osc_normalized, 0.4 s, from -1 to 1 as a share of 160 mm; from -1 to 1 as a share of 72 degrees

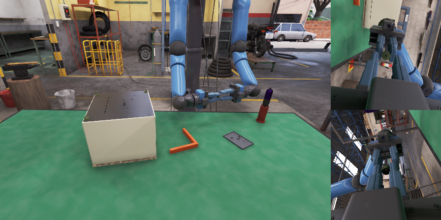R 390 -105 137, 0 100 0, 0 0 -100, 16. L 388 -68 137, 0 -100 -1, -1 -1 100, 28. Base. Camera 1082 -667 492, -83 32 -46, 35 94 1

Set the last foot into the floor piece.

[0.022, -0.088, 0.012, -0.027, 0.004, 0.012, 0.74, 0.000, 0.000, 0.000, 0.000, 0.000, 0.000, 0.41, 0.000, 0.000, 0.000]
